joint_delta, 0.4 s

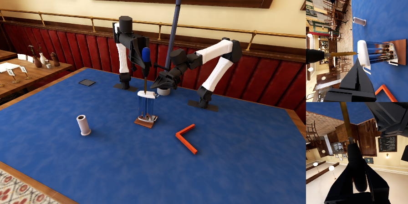R joints 37 -13 102 13 67 -5, 361 5 339, 49 85 -18, -87 49 -1, 34. L joints 49 -25 133 10 108 99, 319 18 215, 78 -43 -45, -39 22 -89, 0. Camera 900 226 560, -77 -26 -58, -35 94 4

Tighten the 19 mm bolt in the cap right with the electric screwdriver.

R500497513482500500490
